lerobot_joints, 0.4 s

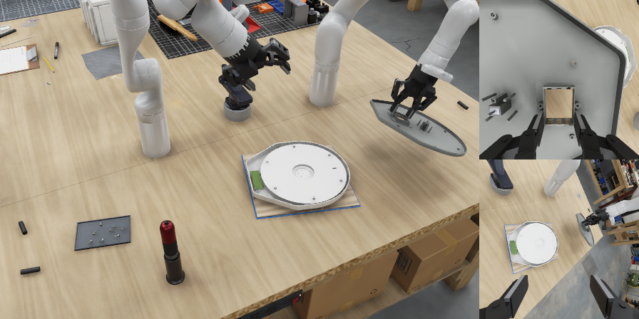R joints -8 11 -11 84 -37 87 155, 436 -129 1195, -4 63 -77, 44 70 55, 85. L joints -43 25 -28 109 -13 56 57, 421 358 939, -1 -40 -92, -52 -78 34, 42. Camera 1199 -571 1741, -67 32 -67, 44 90 0
{"right_j1.pos": -7.9, "right_j2.pos": 10.8, "right_j3.pos": -10.6, "right_j4.pos": 84.2, "right_j5.pos": -37.5, "right_j6.pos": 86.8, "right_j7.pos": 154.6, "right_grip.pos": 100, "left_j1.pos": -43.2, "left_j2.pos": 25.5, "left_j3.pos": -27.8, "left_j4.pos": 109.2, "left_j5.pos": -13.1, "left_j6.pos": 56.0, "left_j7.pos": 56.5, "left_grip.pos": 49}

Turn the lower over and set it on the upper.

{"right_j1.pos": -12.7, "right_j2.pos": 16.5, "right_j3.pos": -9.9, "right_j4.pos": 87.0, "right_j5.pos": -51.0, "right_j6.pos": 86.1, "right_j7.pos": 156.1, "right_grip.pos": 96, "left_j1.pos": -42.8, "left_j2.pos": 25.8, "left_j3.pos": -28.6, "left_j4.pos": 107.2, "left_j5.pos": -23.8, "left_j6.pos": 61.7, "left_j7.pos": 46.8, "left_grip.pos": 36}
